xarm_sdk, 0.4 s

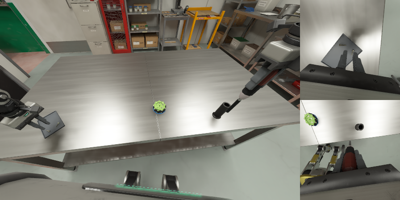R 386 -306 312, 0 0 -100, 30 -95 0, 30. L 295 558 55, 0 -6 -100, -99 15 -1, 18. Base. Head 5 50. Camera 117 7 522, 64 6 -77, 9 -100 0
right.set_servo_cartesian([385.8, -306.2, 311.6, 179.9, 0.0, 17.5])
right.set_gripper_position(229)
left.set_servo_cartesian([294.6, 557.7, 55.1, -179.6, -3.2, -98.9])
left.set_gripper_position(142)
base.move(0.0, 0.0, 0.0)
head.move(5.0, 50.1)

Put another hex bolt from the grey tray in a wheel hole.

right.set_servo_cartesian([385.7, -306.1, 312.6, 179.8, 0.0, 17.5])
right.set_gripper_position(152)
left.set_servo_cartesian([287.1, 579.0, 51.6, -179.9, -0.2, -100.9])
